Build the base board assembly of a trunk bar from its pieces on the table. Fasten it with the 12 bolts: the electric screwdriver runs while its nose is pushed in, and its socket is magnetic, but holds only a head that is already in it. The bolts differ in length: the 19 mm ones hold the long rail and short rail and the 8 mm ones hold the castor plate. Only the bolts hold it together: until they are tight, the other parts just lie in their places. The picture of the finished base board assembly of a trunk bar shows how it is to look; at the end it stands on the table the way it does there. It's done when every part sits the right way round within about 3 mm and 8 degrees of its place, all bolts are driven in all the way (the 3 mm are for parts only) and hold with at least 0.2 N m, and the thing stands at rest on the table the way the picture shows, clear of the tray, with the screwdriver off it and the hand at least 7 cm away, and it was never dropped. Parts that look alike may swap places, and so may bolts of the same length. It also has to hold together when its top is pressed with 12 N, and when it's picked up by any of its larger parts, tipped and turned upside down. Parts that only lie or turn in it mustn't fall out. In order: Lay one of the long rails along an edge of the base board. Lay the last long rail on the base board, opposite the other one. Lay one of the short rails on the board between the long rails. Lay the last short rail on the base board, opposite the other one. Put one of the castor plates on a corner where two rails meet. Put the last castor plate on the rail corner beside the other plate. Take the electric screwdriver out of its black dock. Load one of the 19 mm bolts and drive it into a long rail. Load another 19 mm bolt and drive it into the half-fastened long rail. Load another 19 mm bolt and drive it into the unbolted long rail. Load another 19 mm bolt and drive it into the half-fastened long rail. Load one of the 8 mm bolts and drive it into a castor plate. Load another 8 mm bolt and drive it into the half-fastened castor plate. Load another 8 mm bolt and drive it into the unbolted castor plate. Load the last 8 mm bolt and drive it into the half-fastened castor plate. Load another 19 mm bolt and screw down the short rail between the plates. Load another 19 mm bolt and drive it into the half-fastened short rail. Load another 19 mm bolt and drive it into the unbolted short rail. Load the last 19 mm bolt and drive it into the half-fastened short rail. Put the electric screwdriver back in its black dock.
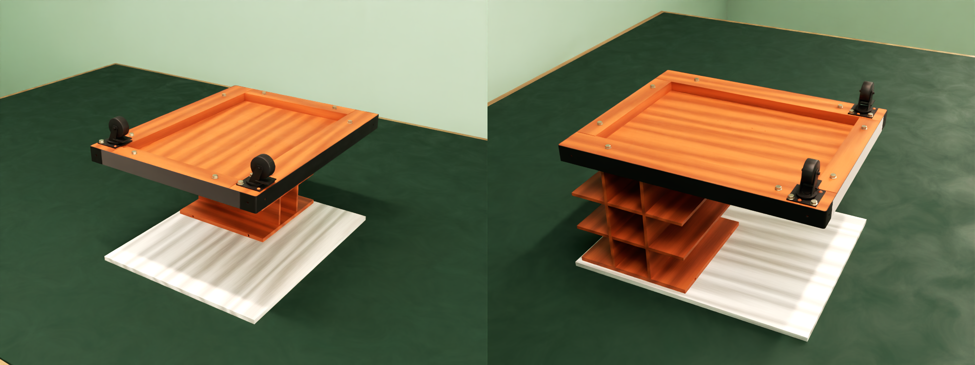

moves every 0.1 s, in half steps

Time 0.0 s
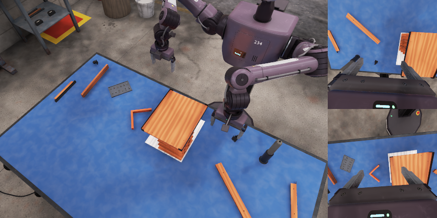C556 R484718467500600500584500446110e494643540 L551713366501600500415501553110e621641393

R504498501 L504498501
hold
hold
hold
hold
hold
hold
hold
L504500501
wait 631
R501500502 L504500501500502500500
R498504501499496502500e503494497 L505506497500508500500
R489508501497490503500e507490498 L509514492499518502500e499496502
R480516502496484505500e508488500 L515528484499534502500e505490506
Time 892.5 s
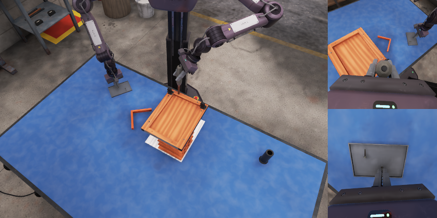C556 R400799501500600501415500448002e380662530 L500721449444581482470500595029e609658488

R499492502 L501508504
R500484500
R502478501
R499476502 L501506502
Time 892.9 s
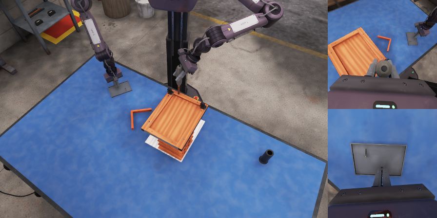C556 R400796501500600501415501448002e378660531 L500721449444581482470500595029e609658488

R501476502
hold
R500496500 L501508502
hold
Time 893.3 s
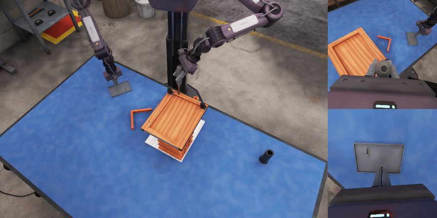C556 R400793501500600501415501448002e377658532 L500721449444581482470500595029e609658488

hold
hold
hold
hold
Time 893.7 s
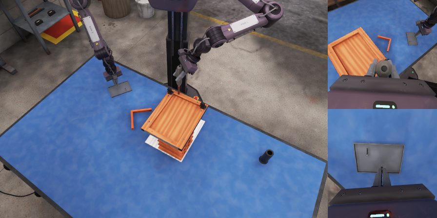C556 R400793501500600501415501448002e377658532 L500722449444581482470500595029e609658488

hold
hold
hold
hold
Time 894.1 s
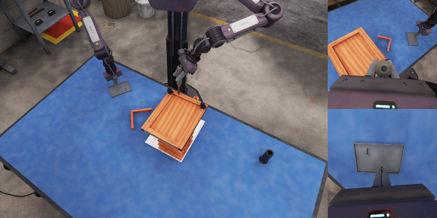C556 R400793501500600501415501448002e377658532 L500722449444581482469500595029e609658489

hold
L501508502
hold
hold
hold
hold
L501508502
hold
hold
hold
hold
hold
hold
hold
hold
hold
L501508502
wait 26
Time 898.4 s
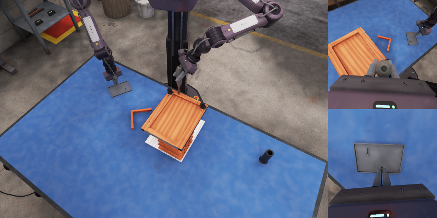C556 R400793501500600501415501448002e377658532 L500722449444581482470500595029e609658488

R501492502 L501502502
R501480502 L501490502
R503464497498500499500 L501472502
R507450490495500496500 L501452502
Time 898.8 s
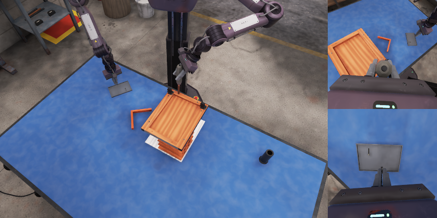C556 R400787500501600500415501448002e375655534 L500718449443581482470499595029e609658488

R522446475484500491500e485464523 L499434504
R539448455472502483500 L497434503
R551450440463502478500 L477440499499500496500
R559450430457502477500 L454446492498500493500
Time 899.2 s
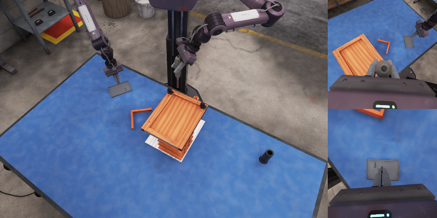C556 R409776490514596478414500449002e372649541 L497705449445582482470501595029e607654484

R560452424454502474500 L433450486497500491500
R561454422452502473500 L419458486497498491500e400502418
R561456422452502473500 L412468486496500493500e402476422
R565458423452502473500 L412476482497500495500e409458433
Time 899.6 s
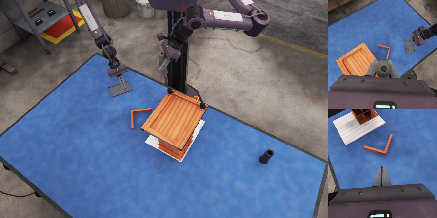C556 R422766472531578446413500450002e371650545 L478697445450584480470505595029e587654468

R567460424450502472500 L415488478498500499500
R567464424448502472500 L415502478499500504500
R565468423449502470500 L416514475502500507500
R567472424449502470500 L417522471503502509500
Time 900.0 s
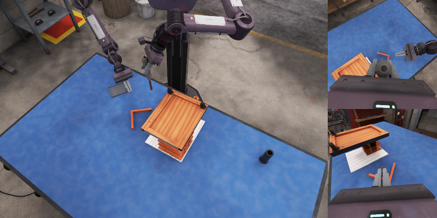C556 R436759455543545422413500451002e377662540 L459698439448583481470503595029e569652460

R564476427450502472500 L425528471503502509500
R560480432452502473500 L439528475502500509500
R552484445462502480500 L460526486502500507500
R542490456476502489500 L483530495501500504500
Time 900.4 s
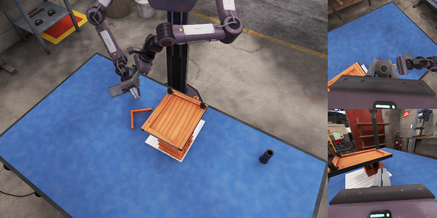C556 R447755440547511413412500452002e392681534 L446705434444581483470500595029e559655459

R529496465489502495500 L496528501
R520500475497500497500 L501524502499500502500
R511500484 L502516501
R507500492 L504508501
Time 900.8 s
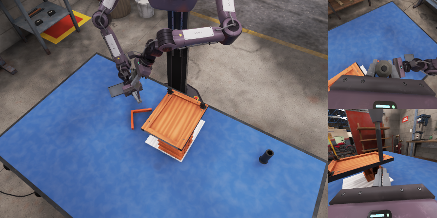C556 R450755435547507412412500453002e399686531 L446710434443581483470500595029e558658461

hold
L503498503
hold
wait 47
L503504503
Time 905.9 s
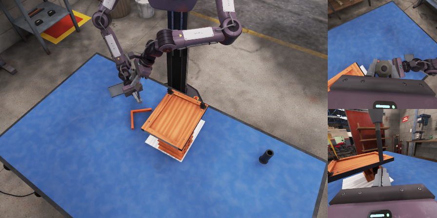C556 R451755435547507412412500453002e399686531 L446711434443581483470500595029e558659461

L504512501
L504514501
R502496501 L504508501
L503504503
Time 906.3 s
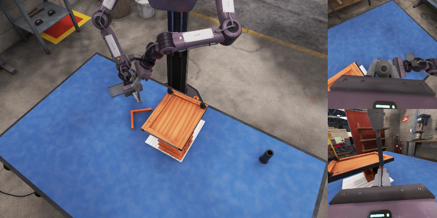C556 R451755435547507412412500453002e399686531 L446714434443581483470500595029e559660461

L503502503
hold
L504498501
hold
L503498503
L503500503
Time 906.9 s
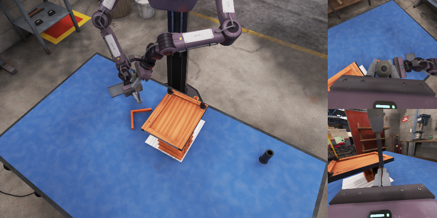C556 R451755435547507412412500453002e399686531 L446715434443581483470500595029e559660462

hold
hold
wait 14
L503500503
L503504503
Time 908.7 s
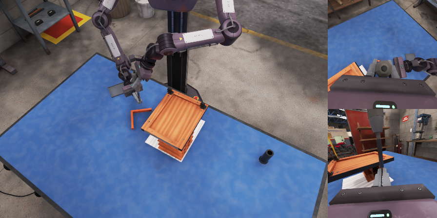C556 R451755435547508412412500453002e399686531 L446715434443580483470500595029e559660462

R501496502 L503508503
L503510503
L503510503
R502492501496500499507 L504510501
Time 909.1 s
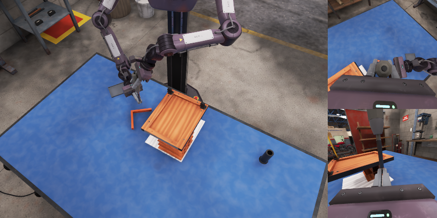C556 R450755435547508412412500452003e399685531 L446716434443580483470500595029e559661462

Re507500490
L503504503
R502494501 L503504503
hold
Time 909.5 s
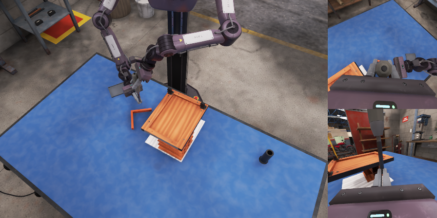C556 R450755435547507412412500453003e400686529 L446717434443580482470500595029e559661462

hold
R501494502498500499500
hold
hold
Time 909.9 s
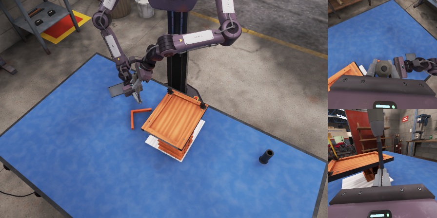C556 R450755435547507412412500453003e400686530 L446717434443580482470500595029e559661462

L503502503
L503498503
L503496503
L501496502
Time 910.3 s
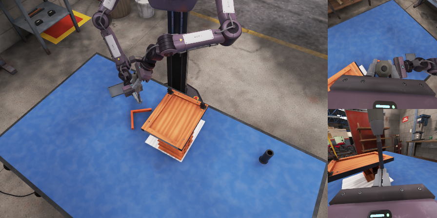C556 R451755435547507412412500453002e400686530 L446716434443580483470500595029e559661462

L501496502
hold
L503498503
hold
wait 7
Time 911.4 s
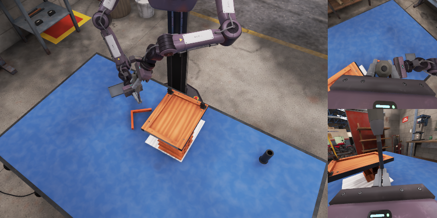C556 R450755435547507412412500453002e400686530 L446716434443580483470500595029e559661462

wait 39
R502498501500500500514
R502498501500500500508
hold
R503496503
